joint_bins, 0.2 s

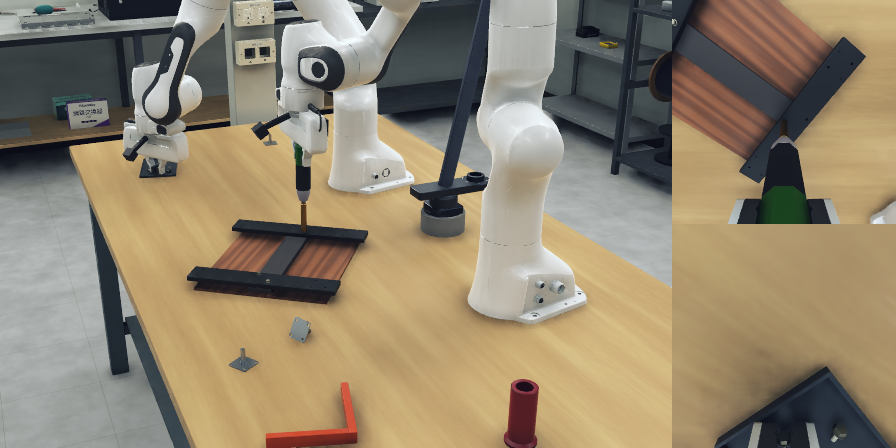R joints -18 33 -11 128 16 21 102, 520 -631 20, 0 0 -100, 59 -81 0, 8. L joints 17 1 42 140 -5 38 63, 313 -55 198, 4 1 -100, 0 -100 0, 30. Camera 908 1616 789, -34 -86 -39, -93 38 -1

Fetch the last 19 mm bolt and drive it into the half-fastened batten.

129 125 127 129 127 130 129 19 128 128 128 128 128 128 128 2
